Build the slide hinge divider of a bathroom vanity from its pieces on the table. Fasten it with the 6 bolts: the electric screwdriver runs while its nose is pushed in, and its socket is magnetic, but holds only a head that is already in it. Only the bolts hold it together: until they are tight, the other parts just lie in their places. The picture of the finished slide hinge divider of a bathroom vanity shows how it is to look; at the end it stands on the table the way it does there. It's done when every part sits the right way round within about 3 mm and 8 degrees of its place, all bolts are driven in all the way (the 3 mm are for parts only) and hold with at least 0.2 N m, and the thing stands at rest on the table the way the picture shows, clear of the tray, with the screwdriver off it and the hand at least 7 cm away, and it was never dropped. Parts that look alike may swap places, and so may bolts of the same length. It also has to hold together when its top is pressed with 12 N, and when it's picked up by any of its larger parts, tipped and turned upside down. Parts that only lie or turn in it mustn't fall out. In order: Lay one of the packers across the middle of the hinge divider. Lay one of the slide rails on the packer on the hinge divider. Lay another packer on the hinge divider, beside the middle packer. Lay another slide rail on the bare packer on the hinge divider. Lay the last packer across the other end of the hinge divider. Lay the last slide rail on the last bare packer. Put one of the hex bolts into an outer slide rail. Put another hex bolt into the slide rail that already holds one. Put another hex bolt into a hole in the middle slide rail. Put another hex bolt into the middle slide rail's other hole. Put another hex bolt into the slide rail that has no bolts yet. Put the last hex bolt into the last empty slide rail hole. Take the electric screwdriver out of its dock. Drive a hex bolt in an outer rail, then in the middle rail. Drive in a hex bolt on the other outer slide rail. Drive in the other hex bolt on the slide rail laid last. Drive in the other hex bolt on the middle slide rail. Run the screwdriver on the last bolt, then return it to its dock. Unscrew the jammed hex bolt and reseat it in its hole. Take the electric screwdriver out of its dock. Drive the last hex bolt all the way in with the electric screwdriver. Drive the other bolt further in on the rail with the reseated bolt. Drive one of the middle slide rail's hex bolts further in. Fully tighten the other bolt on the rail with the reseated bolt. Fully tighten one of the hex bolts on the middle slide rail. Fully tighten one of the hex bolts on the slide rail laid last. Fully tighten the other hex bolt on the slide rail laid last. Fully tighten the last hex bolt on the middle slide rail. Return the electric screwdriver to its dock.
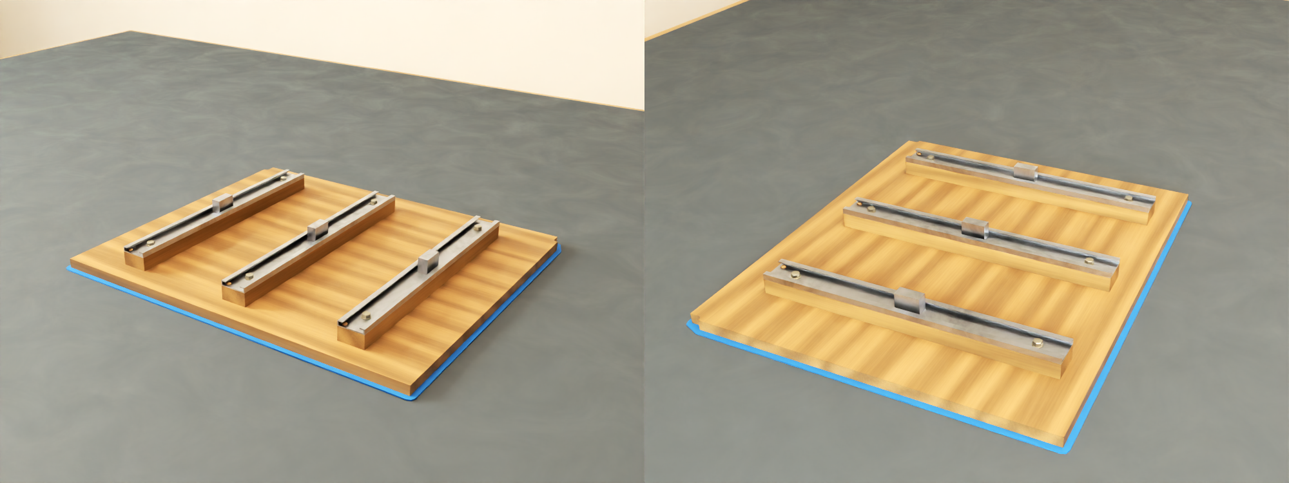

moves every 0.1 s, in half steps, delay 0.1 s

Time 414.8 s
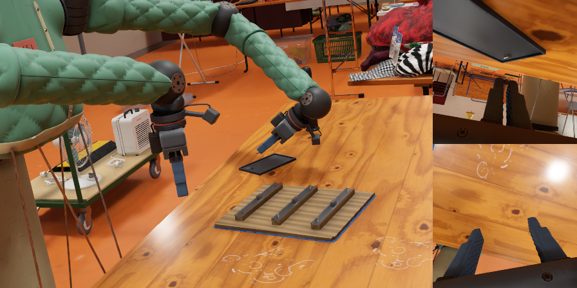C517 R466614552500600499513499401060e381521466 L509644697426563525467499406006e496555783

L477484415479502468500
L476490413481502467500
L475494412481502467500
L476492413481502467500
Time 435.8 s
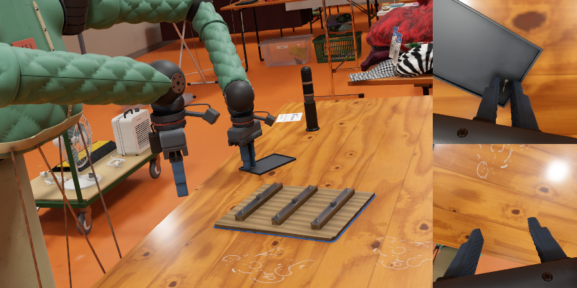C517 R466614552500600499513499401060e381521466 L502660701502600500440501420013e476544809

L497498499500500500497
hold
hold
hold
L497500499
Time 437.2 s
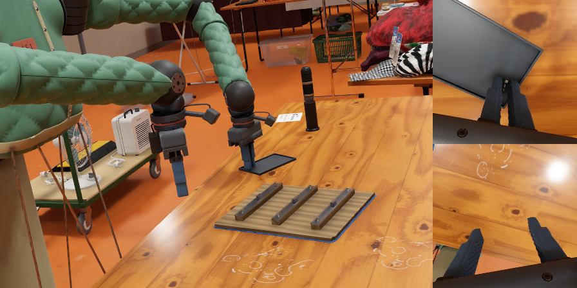C517 R466614552500600499513499401060e381521466 L502660701502600500440501420010e476544809

hold
L500498500500500500497
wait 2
L497498499
hold
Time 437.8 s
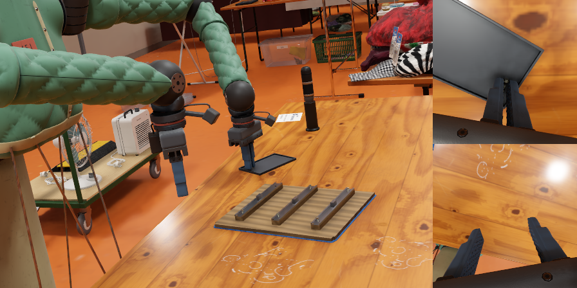C517 R466614552500600499513499401060e381521466 L502660701502600500440501420006e475544809

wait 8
L497492499500496500500
L497482499500490500500
L499478498500480500500
L500482500500470500500
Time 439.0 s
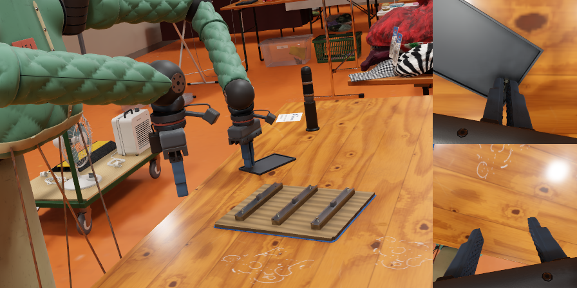C517 R466614552500600499513499401060e381521466 L502658701502600500444501417006e475544810

L500490500502464499500
L503492501502464499500
L504494503500464500500
L504496503500462500500
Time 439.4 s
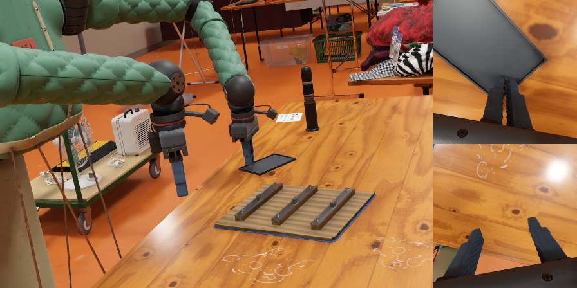C517 R466614552500600499513499401060e381521466 L502657701502600501467502406006e474544810

L504498503499464498500
L504500500499464498500
L503502501500464500500
L500502500500464500500e512504489
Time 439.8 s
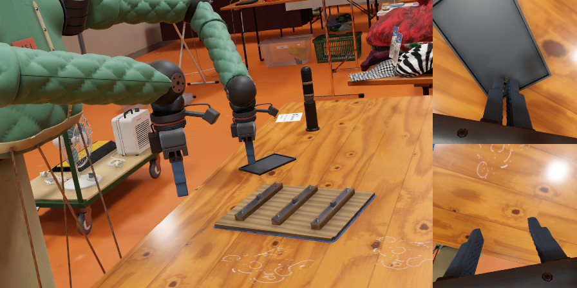C517 R466614552500600499513499401060e381521466 L504657701502600501497501400006e474545811

L500504500500470500500
L499508498500484500500
L497510499
L497510499
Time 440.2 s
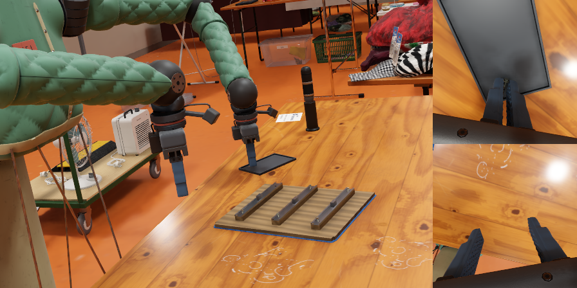C517 R466614552500600499513499401060e381521466 L504659701502600501512501401006e474545810

L497506499
hold
L498498501500500500507
hold
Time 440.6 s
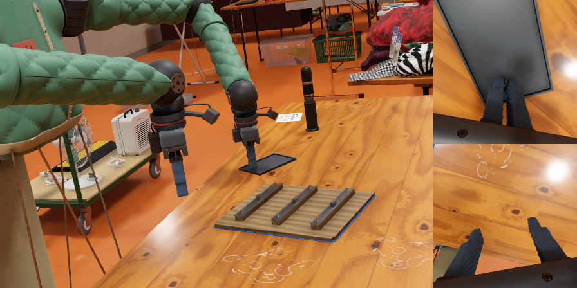C517 R466614552500600499513499401060e381521466 L504660701502600501512501401013e475545810

hold
hold
L496488497
L496472497501500502500
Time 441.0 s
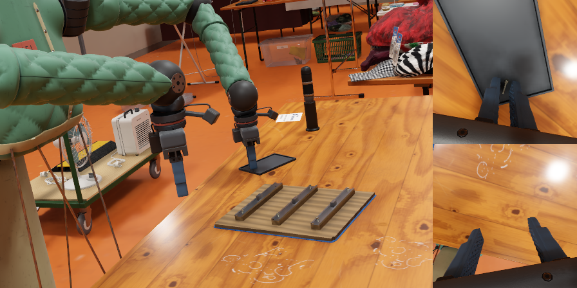C517 R466614552500600499513499401060e381521466 L504660701501600501512501401013e474545810

L496466497499500512512
L493474499497500524500
L493482499496500531500
L493484499497500533500
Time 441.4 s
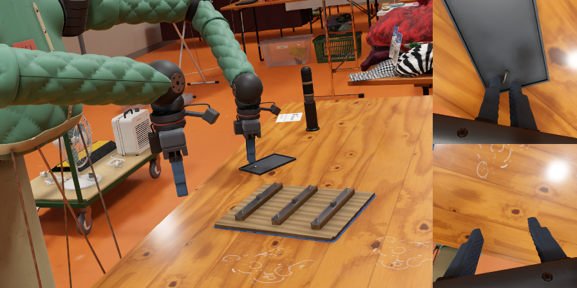C517 R466614552500600499513499401060e381521466 L503655701487599500512501401025e475544810

L495486498496500536500
L496488497496500536500
L499492498495500534500
L499494498497500533500
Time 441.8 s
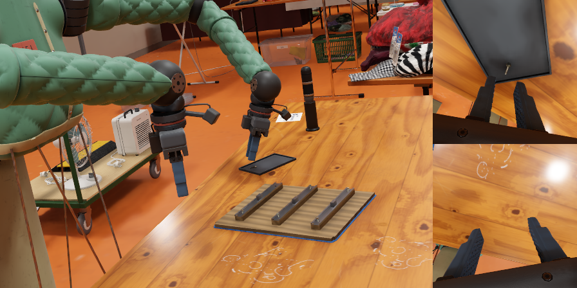C517 R466614552500600499513499401060e381521466 L502653701462592497511501401025e478545807

L499498498497500533500
L499498498495500534500e531516464
L499498498496500536500
L502498499497500533500
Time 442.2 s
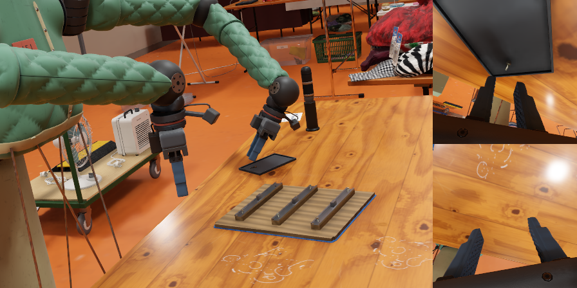C517 R466614552500600499513499401060e381520466 L503652701439579494511501401025e482548802

L499500498497500533500
L499498498495500534500
L499498498496500531500
L502498499498500530500
